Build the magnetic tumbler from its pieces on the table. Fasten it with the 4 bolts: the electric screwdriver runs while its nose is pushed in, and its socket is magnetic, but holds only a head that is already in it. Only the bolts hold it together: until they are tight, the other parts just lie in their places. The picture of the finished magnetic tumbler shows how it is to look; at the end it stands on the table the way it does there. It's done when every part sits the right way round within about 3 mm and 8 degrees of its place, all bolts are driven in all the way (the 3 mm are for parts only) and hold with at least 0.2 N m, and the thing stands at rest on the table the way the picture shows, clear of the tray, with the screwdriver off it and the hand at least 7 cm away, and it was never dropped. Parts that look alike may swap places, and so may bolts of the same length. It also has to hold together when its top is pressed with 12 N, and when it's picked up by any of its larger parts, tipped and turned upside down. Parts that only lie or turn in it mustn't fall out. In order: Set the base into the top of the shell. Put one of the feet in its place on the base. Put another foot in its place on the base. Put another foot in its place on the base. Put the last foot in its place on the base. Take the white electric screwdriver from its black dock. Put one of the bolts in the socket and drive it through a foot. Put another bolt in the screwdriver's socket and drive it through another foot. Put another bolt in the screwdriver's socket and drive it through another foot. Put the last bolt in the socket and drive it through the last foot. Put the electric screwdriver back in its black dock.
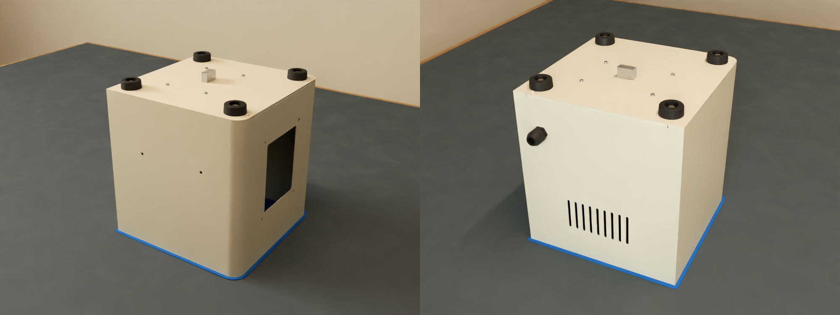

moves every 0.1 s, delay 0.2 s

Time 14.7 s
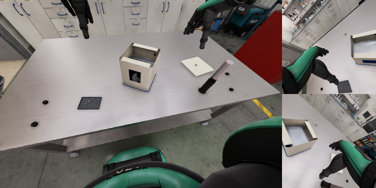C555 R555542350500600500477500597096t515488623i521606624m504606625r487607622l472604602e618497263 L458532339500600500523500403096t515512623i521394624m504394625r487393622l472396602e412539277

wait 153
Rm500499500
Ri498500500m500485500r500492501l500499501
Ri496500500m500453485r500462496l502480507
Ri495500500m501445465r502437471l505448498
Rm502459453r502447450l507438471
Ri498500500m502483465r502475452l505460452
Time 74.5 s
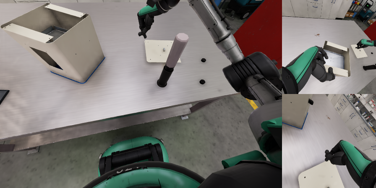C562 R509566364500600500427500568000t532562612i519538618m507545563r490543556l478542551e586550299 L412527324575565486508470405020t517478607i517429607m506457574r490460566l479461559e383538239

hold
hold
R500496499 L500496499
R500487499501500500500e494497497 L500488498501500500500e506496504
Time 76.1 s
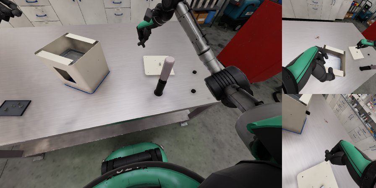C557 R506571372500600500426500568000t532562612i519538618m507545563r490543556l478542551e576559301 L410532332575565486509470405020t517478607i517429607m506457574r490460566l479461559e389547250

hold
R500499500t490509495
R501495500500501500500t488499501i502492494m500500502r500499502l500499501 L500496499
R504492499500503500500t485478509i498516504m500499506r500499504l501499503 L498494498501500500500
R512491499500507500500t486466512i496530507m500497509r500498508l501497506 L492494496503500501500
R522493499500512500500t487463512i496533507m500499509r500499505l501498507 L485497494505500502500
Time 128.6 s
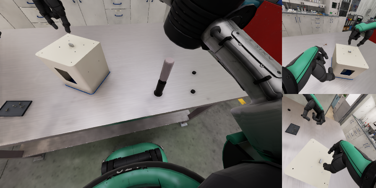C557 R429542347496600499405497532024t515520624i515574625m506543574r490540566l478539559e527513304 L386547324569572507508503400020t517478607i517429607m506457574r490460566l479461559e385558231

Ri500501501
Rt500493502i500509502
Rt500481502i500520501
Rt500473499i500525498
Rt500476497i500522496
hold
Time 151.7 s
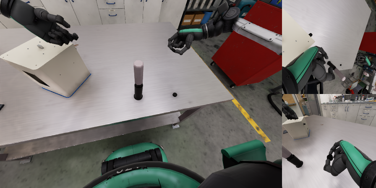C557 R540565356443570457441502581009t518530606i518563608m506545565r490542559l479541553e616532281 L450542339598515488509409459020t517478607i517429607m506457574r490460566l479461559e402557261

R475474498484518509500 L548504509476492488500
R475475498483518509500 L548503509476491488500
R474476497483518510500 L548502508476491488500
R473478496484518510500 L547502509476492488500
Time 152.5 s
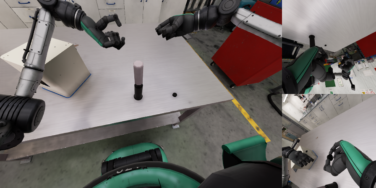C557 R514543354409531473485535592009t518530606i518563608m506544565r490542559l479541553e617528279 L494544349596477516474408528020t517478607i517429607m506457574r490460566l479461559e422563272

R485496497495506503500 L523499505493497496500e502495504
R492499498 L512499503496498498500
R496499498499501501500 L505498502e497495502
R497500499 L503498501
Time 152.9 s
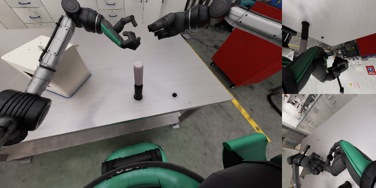C557 R508542353406526478490541591009t518530606i518563608m506544565r490542559l479541553e616527281 L503543351594474522467413536020t517478607i517429607m506457574r490460566l479461559e425561273

R498500500
Rt499501499
hold
hold
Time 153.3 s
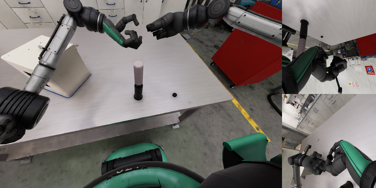C557 R507542353406526478490541591009t518530606i518563608m506545565r490542559l479541553e616527281 L503543352594474522467413536020t517478607i517429607m506457574r490460566l479461559e424560274

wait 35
Ri501495498
hold
hold
hold
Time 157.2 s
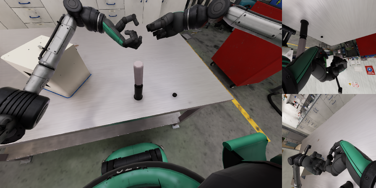C557 R507542353406526478490541591009t518529606i518563608m506544565r490542559l479541553e616527281 L503543352594474522467413536020t517478607i517429607m506457574r490460566l479461559e424560274

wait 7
L502499500
L505499500
L510498501
L516496502
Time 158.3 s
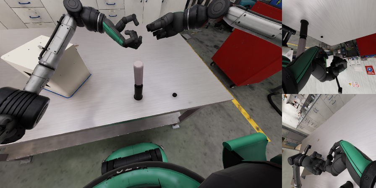C557 R507542353406526478490541591009t518529606i518563608m506545565r490542559l479541553e616527281 L504543352594474522467413536020t517478607i517429607m506457574r490460566l479461559e425560274

L518495503
L516496503
L511497502
L506498501e501495502
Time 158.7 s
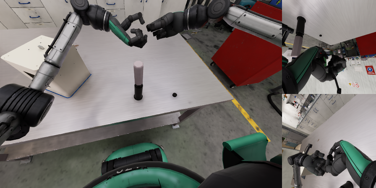C557 R507542353406526478490541591009t518529606i518563608m506544565r490542559l479541553e616527281 L510541353594474522468413536020t517478607i517429607m506457574r490460566l479461559e429558276

L503499500
hold
hold
L500500500
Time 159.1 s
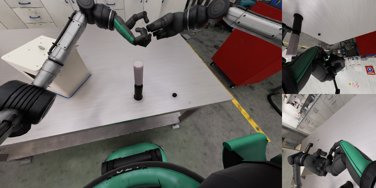C557 R507542353406526478490541591009t518529606i518563608m506544565r490542559l479541553e616527281 L513541354594474522467413536020t517478607i517429607m506457574r490460566l479461559e429557277

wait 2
Lt500496500i500503501
Rt500501500 Lt500495500i500504501
Li501505501
Li501505500
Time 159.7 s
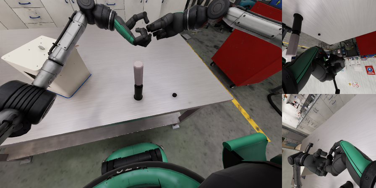C557 R507542353406526478490541591009t518529607i518563608m506544565r490542559l479541553e616527281 L512541354594474522467413536015t517474607i517432608m506457574r490460566l479461559e429557277

Rt499502499 Lt501498500i501506500
Li500506500
Lt500500499i500503500
Li500502498r500500499
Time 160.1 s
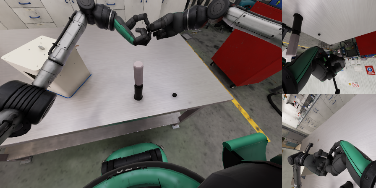C557 R507542353406526478490541591009t518529607i518563608m506544565r490542559l479541553e616527281 L512541354594474522467413536010t518472607i518437609m506457574r490460566l479461559e429557277

Lt500498498i501503497m500500497r500500497l500500497
Lt500497499l501500497
Lt500496499i501504499m500500497r500500497
Lm500500497r500500497l501499498
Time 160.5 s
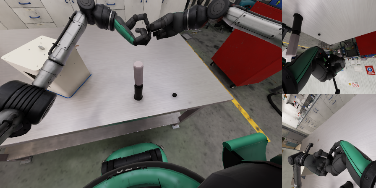C557 R507542353406526478490541591009t518529607i518563608m506544565r490542559l479541553e616527281 L513541354594474522467413536010t517472606i518438607m506457572r491460564l479461557e429557277

Lm500500497l500500498
Lm500500497r499500497l500500498
Lt500499499m500500497l500499498
Lr500499498
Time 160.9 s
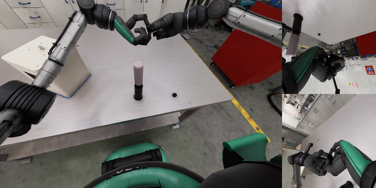C557 R507542353406526478490541591009t518529607i518563608m506544565r490542559l479541553e616527281 L512541354594474522467413536008t517470606i518437608m506456568r490460561l479461555e429557277

Li500505498m500499498l500499499
Lr500499499
Lr499499499
Li501503499r500499499
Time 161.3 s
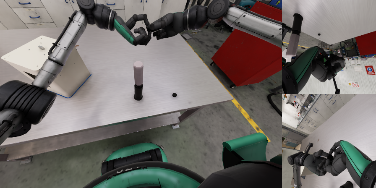C557 R507542353406526478490541591009t518529607i518563608m506544565r490542559l479541553e616527281 L512541354594474522467413536009t518471606i518438608m506456565r490459559l479459553e429557277

Lt500499500i500501500r501500500
Lt500501500i500499500
Lt500502500i500499500r500501501
Lt500503500i500498499
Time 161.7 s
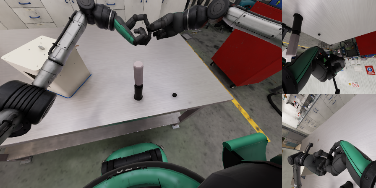C557 R507542353406526478490541591009t518529607i518563608m506544565r490542559l479541553e616527281 L512541354594474522467413536010t518471607i518436609m506455565r491459559l479459553e429557277

Lt500503500i500497499
Lt499507501i499492500m500501503r500500502l500500502
Lt499504500i499494500m500501505r500500503l500501504
Lm500500506r499500504l500501504
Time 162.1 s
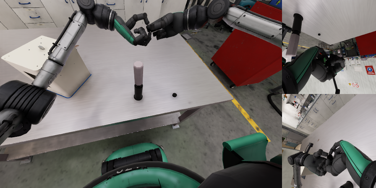C557 R507542353406526478490541591009t518530607i518563608m506544565r490542559l479541553e616527281 L512541354594474522467413536019t517477607i517431608m506456567r491459560l479459554e429557277

Lm500500505l500502503
Lm500500504r500500502l500501502
Lr500500502l500500502
Lr500500502
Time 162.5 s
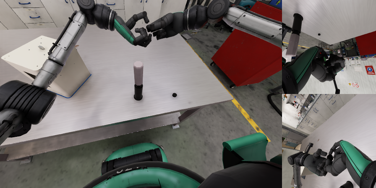C557 R507542353406526478490541591009t518530607i518563608m506545565r490542559l479541553e616527281 L512541354594474522467413536020t517478607i517429608m506456573r490460564l478461558e429557277

Rt500502499
hold
hold
hold
L498501502
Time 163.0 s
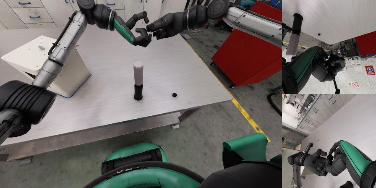C557 R507542353406526478490541591009t518530607i518563608m506545565r490542559l479541553e616527281 L512541354594474522467413536020t517478607i517429608m506456574r490460566l478461559e429557277

L496503504
L497502503
hold
hold
hold
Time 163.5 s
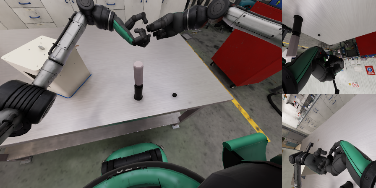C557 R507542353406526478490541591009t518530607i518563608m506544565r490542559l479541553e616527281 L511542355594474522467413536020t517478607i517429608m506456574r490460566l478461559e429557277

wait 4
Lt501495500i501505500
hold
Li501505500
Lt500498500i500505500
Li500505500
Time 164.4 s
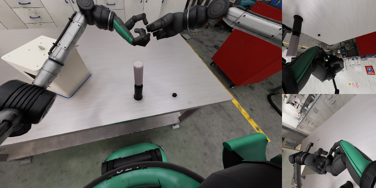C557 R507542353406526478490541591009t518530607i518563608m506544565r490542559l479541553e616527281 L511542355594474522467413536013t517473607i518434608m506456574r490460566l478461559e429557277

Lt500498500i500505500
Lt500497500i501505500
Lt500496500i500501500
Lt500496500
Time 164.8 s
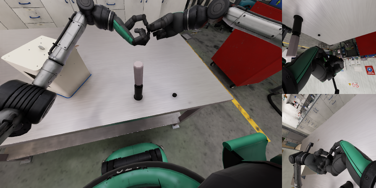C557 R507542353406526478490541591009t518530607i518563608m506544565r490542559l479541553e616527281 L511542355594474522467413536008t517471607i518439609m506456574r490460566l478461559e429557277

Lt500499499i500503498
Lt500498498i501506497m500500497r500500497l501500497
hold
Lt500497498m500500497r500500497
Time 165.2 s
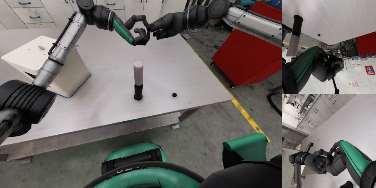C557 R507542353406526478490541591009t518530607i518563608m506544565r490542559l479541553e616527281 L511542355594474522467413536008t517470607i518438608m506456573r490459565l478461559e429557277

Li501506498m500500497r500500497l500500498
Lm500500497l500500498
Lm500500497r500500497l500499498
Lm500500497r500499498l500499498
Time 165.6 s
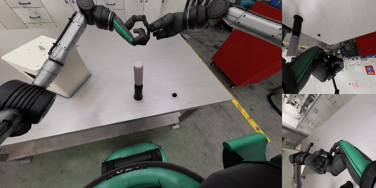C557 R507542353406526478490541591009t518530607i518563608m506544565r490542559l479541553e616527281 L511542355594474522467413536007t518470607i518438609m506456569r490460561l479461555e429557277

Lr500499498
Lm500499498l500499499
Lr500499499
hold
Li501506497
